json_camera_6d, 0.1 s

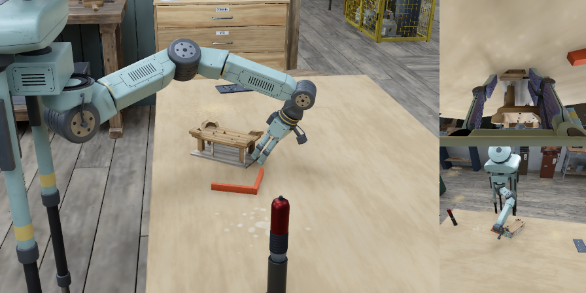R 139 20 1751, -42 69 59, -52 35 -78, 61. Base. Camera 760, 0 -91 -41
{"arm": {"position": [0.139, 0.020, 1.751], "rotation": [0.741, 0.637, -0.211, -0.522, 0.351, -0.777], "gripper": 0.061}, "base": [0.000, 0.000, 0.000]}

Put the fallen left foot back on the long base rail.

{"arm": {"position": [0.139, 0.020, 1.750], "rotation": [0.741, 0.638, -0.211, -0.522, 0.350, -0.777], "gripper": 0.045}, "base": [0.000, 0.000, 0.000]}
